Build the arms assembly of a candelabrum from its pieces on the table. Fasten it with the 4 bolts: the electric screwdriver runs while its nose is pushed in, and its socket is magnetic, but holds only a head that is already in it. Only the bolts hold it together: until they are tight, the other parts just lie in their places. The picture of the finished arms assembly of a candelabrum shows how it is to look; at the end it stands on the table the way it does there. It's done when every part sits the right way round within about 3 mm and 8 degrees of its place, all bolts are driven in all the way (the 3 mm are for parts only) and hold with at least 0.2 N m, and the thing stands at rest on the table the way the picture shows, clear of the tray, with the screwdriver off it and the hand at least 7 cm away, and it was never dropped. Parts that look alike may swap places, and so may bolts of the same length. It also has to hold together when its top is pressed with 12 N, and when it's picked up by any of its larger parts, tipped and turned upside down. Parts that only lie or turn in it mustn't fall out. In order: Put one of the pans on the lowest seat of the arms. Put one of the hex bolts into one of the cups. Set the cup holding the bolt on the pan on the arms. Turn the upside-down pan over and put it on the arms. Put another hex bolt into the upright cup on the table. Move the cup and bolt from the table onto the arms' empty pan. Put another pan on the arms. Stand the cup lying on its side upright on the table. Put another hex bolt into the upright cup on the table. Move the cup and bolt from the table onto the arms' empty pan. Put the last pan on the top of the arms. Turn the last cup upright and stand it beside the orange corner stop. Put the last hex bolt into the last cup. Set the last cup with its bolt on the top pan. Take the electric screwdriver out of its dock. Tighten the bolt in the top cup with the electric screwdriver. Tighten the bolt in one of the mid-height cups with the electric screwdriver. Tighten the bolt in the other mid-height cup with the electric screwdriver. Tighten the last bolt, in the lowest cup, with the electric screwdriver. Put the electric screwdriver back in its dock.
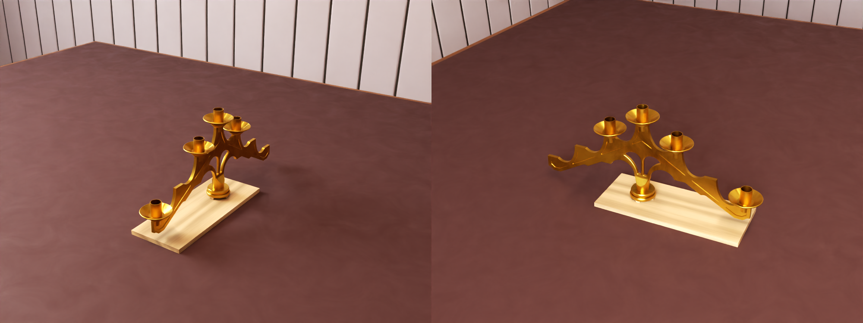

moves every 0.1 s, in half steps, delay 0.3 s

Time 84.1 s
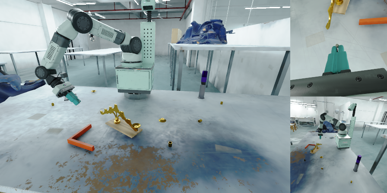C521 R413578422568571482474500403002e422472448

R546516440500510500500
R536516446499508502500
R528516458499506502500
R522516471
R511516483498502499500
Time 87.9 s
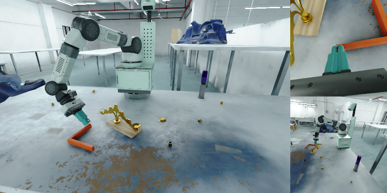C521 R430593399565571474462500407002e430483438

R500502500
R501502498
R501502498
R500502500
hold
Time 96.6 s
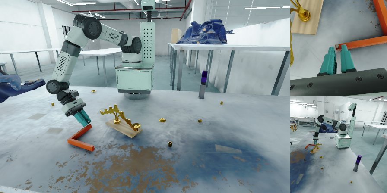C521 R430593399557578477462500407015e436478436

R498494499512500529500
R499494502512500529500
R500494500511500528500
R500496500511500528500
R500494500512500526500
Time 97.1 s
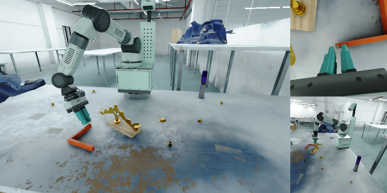C521 R430592399536592486462501407015e450470433

R500494500510500525500
R500496500509500522500
R500496500508500520500
R500496500506500514500
R500496500504500511500
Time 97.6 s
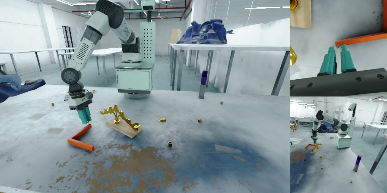C521 R430590400512599495462500408015e467468430

R500498500504500506500
R500500500503500504500
R500500500501500503500
hold
hold
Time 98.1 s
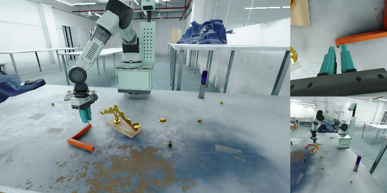C521 R430589400501600500462501408015e474469429

hold
hold
hold
Re458476512
hold
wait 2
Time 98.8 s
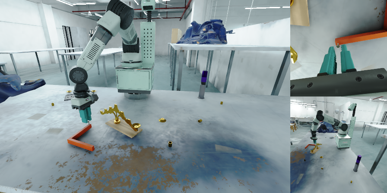C521 R430589400501600500462501408015e471467430

hold
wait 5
R499500497
hold
hold
hold
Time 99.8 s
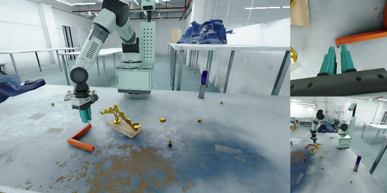C521 R430589400501600500462500408015e469466430

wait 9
R500500500500500500497
R500500500500500500496
R500500500500500500508
R500500500500500500497
hold
R500500500500500500497
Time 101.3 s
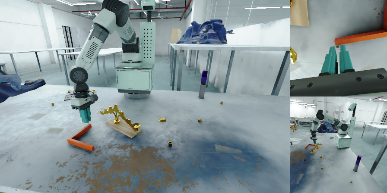C521 R430589399501600500462500408013e469466430

hold
R500500500500500500497
R500500500500500500497
hold
hold
hold
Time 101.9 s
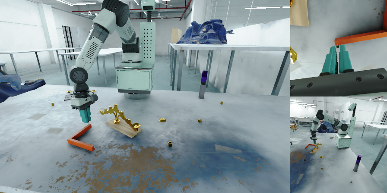C521 R430589399501600500462500408008e469466430

hold
hold
R500500500500500500508
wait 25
R502492501
R504482500
R516476495500498500500
R532476489
R549474482500496500500
R559474476
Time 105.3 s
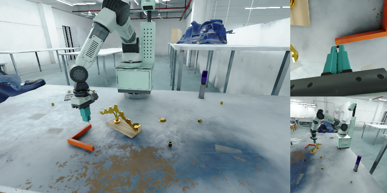C521 R431587399500600500462500408006e471464431

R571474471502496501500
R579474468500494500500
R588478468500492500500
R592482472500492500500
R596486470500492500500
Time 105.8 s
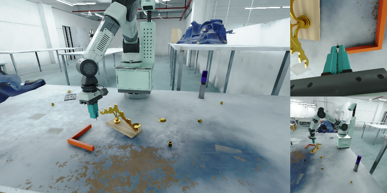C521 R447579393500600500466500406006e485459433

R591492465500490500500
R592498463500490500500
R598500462500492500500
R598502464500492500500
R600506465498490499500
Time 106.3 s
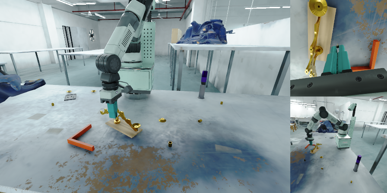C521 R472576384500600500474500404006e501460436

R598508469498490499500
R598510469501492498500
R589514469500494500500
R585518469498494499500
R577518471498494499500
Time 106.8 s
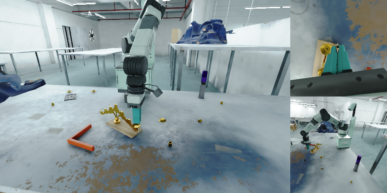C521 R499577375500600500482500402006e514468437

R564518476
R550520480500498500500
R536522487500498500500
R522520491
R508518497
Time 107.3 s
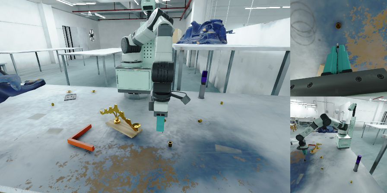C521 R520582367500600500486500401006e521480436

R500512500
R498510499
hold
R500502500
hold
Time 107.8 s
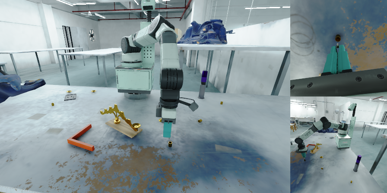C521 R524586366500600500487500401006e521485435

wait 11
R501500498500498500500
R505504498500496500500
R509510496500494500500
R509514496500492500500
R505518498500492500500
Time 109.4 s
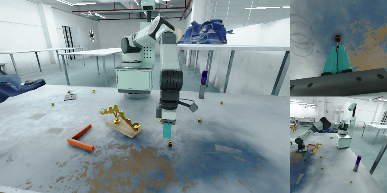C521 R524587365500600500488500401006e521486435

R503520499500494500500
R500520500
R500514500
R500508500
R500504500
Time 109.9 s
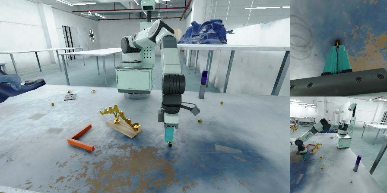C521 R525591365500600500494500400006e521490434

R500504500
hold
hold
hold
hold
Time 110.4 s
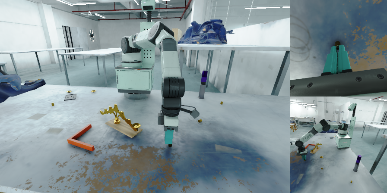C521 R525593365500600500494500400006e521491434

Re489494495
hold
hold
hold
hold
hold
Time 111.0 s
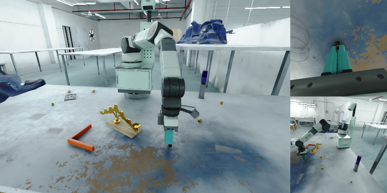C521 R525593365500600500494500400006e520490433

hold
R500500500500498500500
R500500500500492500500
R500500500500484500500
R500500500500488500500
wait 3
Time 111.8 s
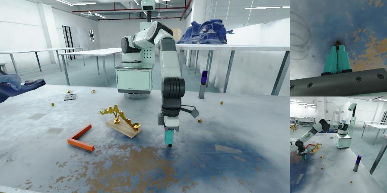C521 R525593365500600500502500400006e519490433

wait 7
R500500500500500500515
R500500500500500500506
hold
hold
hold
hold
hold
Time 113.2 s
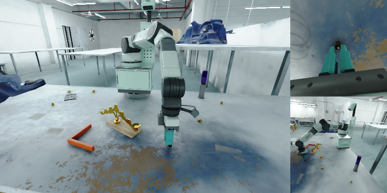C521 R525593365500600500502500400012e519490433

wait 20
R500500500500500500514
R502494501
R504488500
R504496500
R503512499
R502518501
R500512500
R500508500
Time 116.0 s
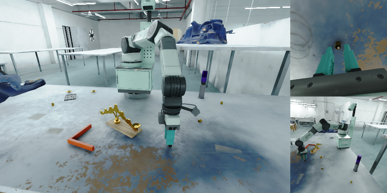C521 R526593365500600500502500400026e519490433

R500506500
R500504500
R500500500500500500497
R500500500
hold
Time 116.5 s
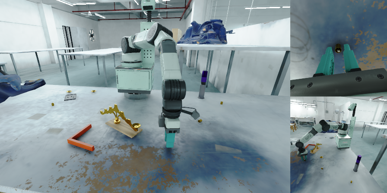C521 R526595365500600500502500400026e519492433

R500500500500500500497
hold
R500500500500500500497
hold
R500500500500500500497
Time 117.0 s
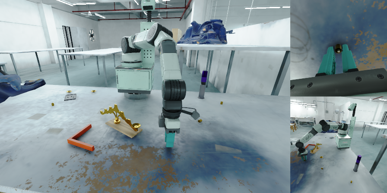C521 R526596365500600500502500400020e519492433

hold
R500500500500500500497
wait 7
Re478490491
hold
hold
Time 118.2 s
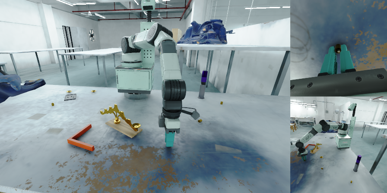C521 R526596365500600500502500400014e519492433

R500500500
hold
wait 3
R500496500
R500490500
R500482500
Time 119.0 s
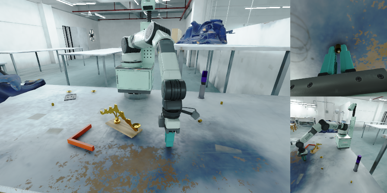C521 R526595365500600500502500400014e517491432

R500478500
R500478500
R500482500
R502488501
R500490500
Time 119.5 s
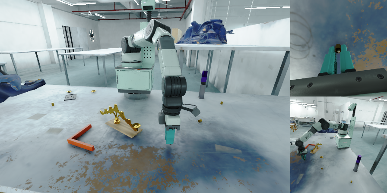C521 R526591365500600500502500400014e517487432

R500492500
hold
hold
R500500500
hold
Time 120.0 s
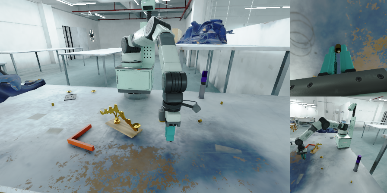C521 R526588365500600500502500400014e517485433

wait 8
R499500497
R498500490
R498500495
R503500513
R504500515
R499500493
R496502487
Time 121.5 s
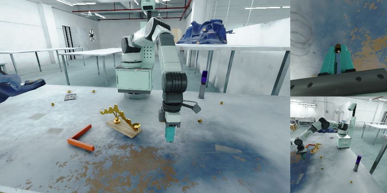C521 R526589365500600500502500400014e517485433

R500500509
R504498515
R501498494
R498500486
R501500507
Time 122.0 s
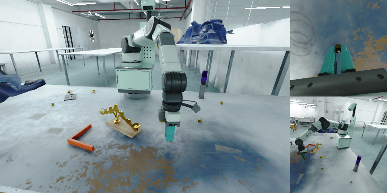C521 R526588366500600500502500400014e517484433

R502498519
R500498504
R497500492
R499500493
hold
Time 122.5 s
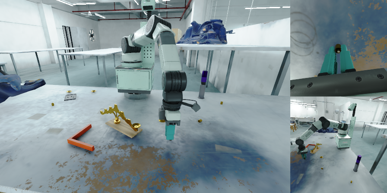C521 R526588366500600500502500400014e517484433

hold
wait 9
R505500498
R513502497
R502502501
R480500504
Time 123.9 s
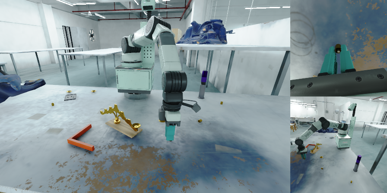C521 R527588365500600500502500400014e517485433

R488498501
R513498496
R511500496
R484500501
R488498501
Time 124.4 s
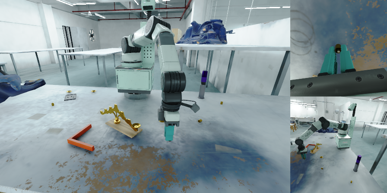C521 R527588365500600500502500400014e517485433

R513500500
R513502502
R487500504
hold
R503500499
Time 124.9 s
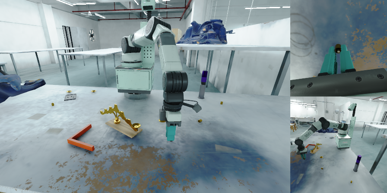C521 R527588365500600500502500400014e517485433

R510502498
hold
R500500500
hold
hold
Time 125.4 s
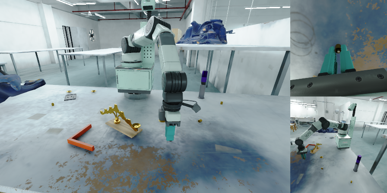C521 R526588365500600500502500400014e517485433

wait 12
R503500504
R508496511500496500500
R514492521500494500500
R520490532500492500500
R527488540500486500500
R532488552500480500500
R537490561500476500500
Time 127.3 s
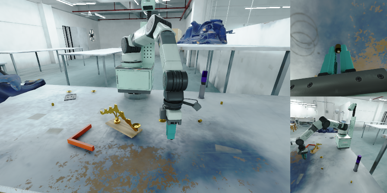C521 R528587369500600500505500400014e519480435

R541494570500470500500
R542500573500468500500
R546508573502468501500
R542512564502470501500
R538516557502474501500
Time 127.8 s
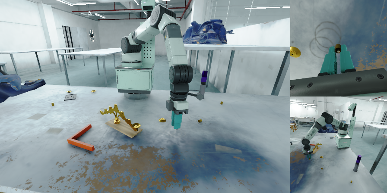C521 R538585385500600500528500404014e525469443

R530518547500482500500
R527520536501488498500
R519520525501492498500
R507518513500496500500
R503516504
